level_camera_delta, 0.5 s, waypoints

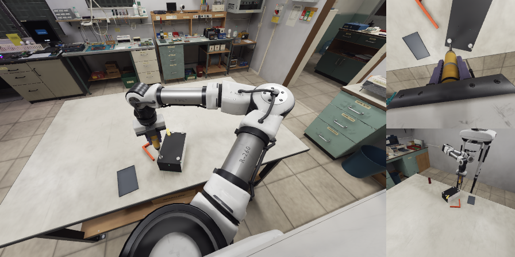R -165 451 355, 0 100 0, 94 0 34, 30. Base. Head -17 47. Camera 714, 0 73 69, 100 0 0

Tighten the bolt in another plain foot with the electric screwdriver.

R491499506500501495471 E501500
